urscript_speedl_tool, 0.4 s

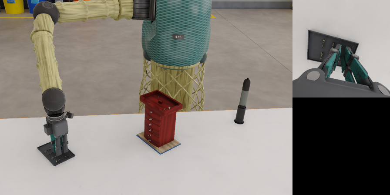R -328 820 1029, 0 100 1, 65 0 -76, 13. Base. Camera 854, 1 49 87, 100 -3 0

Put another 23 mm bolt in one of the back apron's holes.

speedl(in_tool([-0.003, -0.001, 0.010, 0.00, 0.00, 0.00]), a=5)
rq_move(225)
set_base([0.000, 0.000, 0.000])
